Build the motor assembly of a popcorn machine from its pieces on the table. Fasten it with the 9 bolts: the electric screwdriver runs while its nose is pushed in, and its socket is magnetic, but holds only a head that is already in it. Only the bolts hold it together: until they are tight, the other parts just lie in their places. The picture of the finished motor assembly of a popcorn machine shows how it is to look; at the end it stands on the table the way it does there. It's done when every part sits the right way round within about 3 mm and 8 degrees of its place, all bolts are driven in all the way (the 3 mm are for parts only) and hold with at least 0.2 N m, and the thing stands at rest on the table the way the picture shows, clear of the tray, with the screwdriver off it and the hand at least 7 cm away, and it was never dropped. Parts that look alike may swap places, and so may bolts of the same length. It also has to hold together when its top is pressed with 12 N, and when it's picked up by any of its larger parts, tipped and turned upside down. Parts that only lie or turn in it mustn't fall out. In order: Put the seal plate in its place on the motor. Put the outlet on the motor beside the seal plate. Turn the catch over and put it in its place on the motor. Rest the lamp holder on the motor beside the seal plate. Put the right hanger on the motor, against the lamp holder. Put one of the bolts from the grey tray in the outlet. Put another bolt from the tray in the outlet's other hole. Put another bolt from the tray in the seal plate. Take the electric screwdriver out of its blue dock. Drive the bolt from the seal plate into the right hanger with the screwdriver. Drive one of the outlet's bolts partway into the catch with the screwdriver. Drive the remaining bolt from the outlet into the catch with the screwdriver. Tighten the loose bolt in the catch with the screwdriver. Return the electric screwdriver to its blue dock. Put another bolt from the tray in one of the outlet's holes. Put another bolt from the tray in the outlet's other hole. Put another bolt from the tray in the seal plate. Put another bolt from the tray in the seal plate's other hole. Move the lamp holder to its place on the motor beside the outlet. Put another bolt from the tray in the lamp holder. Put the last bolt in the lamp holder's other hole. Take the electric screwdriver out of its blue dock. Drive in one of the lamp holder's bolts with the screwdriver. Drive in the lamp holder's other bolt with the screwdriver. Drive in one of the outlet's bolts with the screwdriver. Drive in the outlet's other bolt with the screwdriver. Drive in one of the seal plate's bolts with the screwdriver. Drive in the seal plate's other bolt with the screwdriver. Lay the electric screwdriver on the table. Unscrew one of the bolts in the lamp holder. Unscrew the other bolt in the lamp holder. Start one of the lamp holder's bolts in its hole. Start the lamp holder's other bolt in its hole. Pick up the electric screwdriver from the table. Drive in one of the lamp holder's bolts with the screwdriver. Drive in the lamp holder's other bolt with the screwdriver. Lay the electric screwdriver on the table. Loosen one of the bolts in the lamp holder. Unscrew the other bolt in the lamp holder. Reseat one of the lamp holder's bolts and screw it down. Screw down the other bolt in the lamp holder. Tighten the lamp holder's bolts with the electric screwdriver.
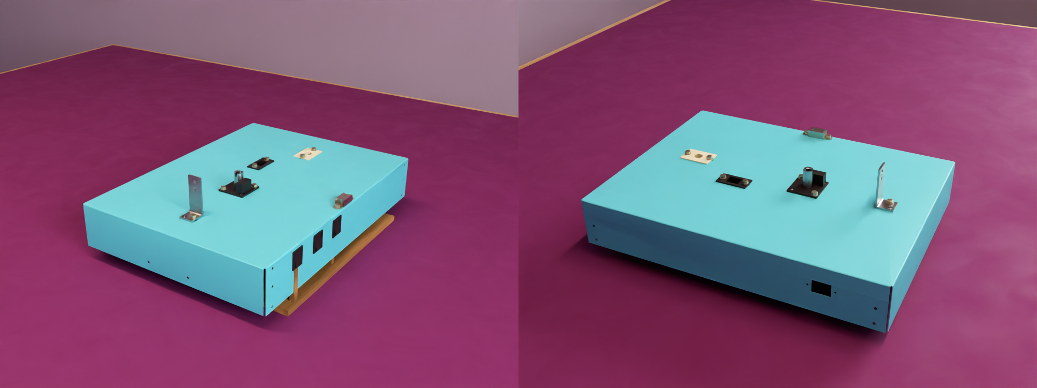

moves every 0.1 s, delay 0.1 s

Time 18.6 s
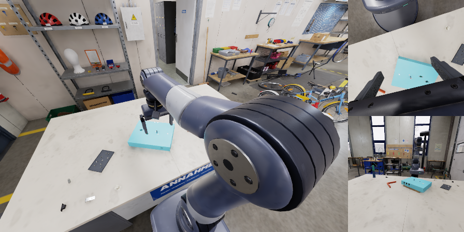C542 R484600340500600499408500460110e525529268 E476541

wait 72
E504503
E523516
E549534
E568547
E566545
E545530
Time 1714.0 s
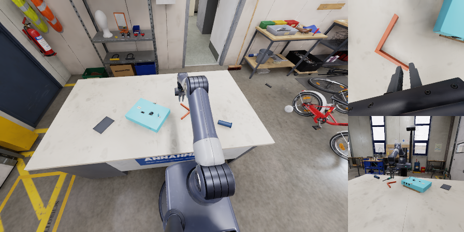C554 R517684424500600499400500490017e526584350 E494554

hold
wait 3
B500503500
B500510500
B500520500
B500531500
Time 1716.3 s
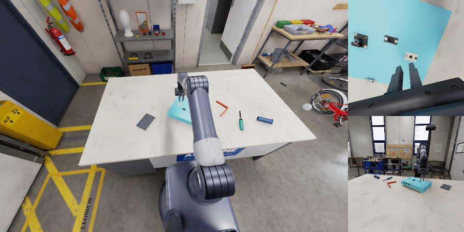C554 R515683426500600499401500490017e525584352 E494554

B500507500
hold
hold
hold
hold
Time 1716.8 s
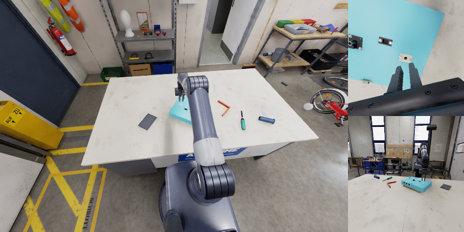C554 R510686427500600499400500490017e520587353 E494554

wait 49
R499500499
R494505497
R490511495
R493514496
R499512498
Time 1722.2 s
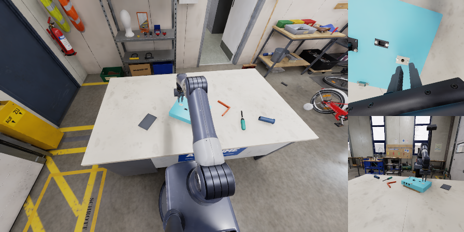C554 R507690426500600499400500490017e518589354 E494554

R501506499
hold
hold
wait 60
R501500499501500500496
R501501499501501500500
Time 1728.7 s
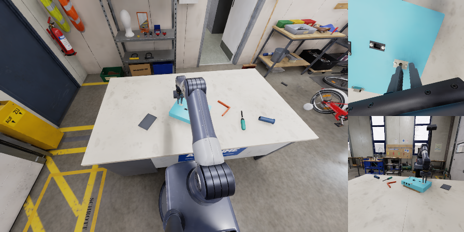C554 R508692426500600499400500490016e518590354 E494554

R500502499500503500500
R500503499500504500500
R501503499500503500500
R501503499
R501503499
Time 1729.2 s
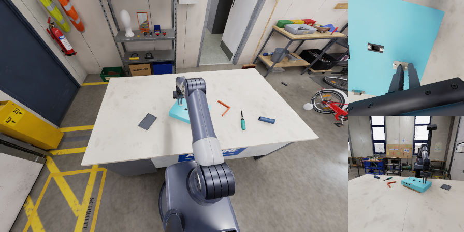C554 R508694426500600500400500495013e518591354 E494554

R500502499
R500501500
hold
R501500499
hold
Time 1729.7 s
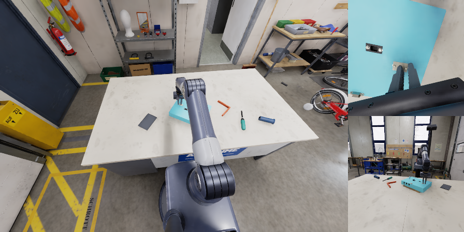C554 R508695426500600499400500495013e518592354 E494554

hold
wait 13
R500499500
hold
hold
hold
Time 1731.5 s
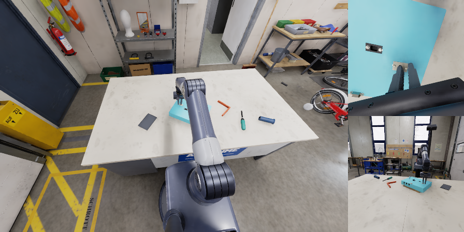C554 R508695426500600500400500495013e518592354 E494554

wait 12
R501499499500500501497
hold
R500499499500500500497
hold
hold
hold
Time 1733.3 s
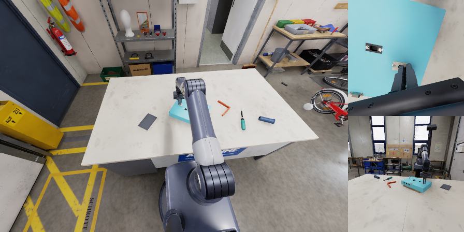C554 R508695426500600499400500495005e518592354 E494554

hold
hold
hold
hold
hold
